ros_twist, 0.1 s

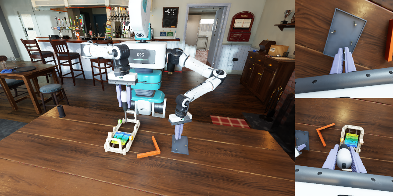R 511 8 293, -1 0 -100, -1 -100 0, 34. L 388 299 28, 0 0 -100, 48 -88 0, 7. Base. Camera 1101 245 644, -88 -18 -45, -20 98 1

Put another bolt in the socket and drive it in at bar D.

right_twist: {linear: {x: 0.000, y: 0.000, z: 0.000}, angular: {x: 0.00, y: 0.00, z: 0.00}}
right_gripper: {position: 0.024}
left_twist: {linear: {x: -0.042, y: -0.021, z: 0.000}, angular: {x: 0.00, y: 0.00, z: 0.00}}
left_gripper: {position: 0.007}
cmd_vel: {linear: {x: 0.000, y: 0.000}, angular: {z: 0.00}}
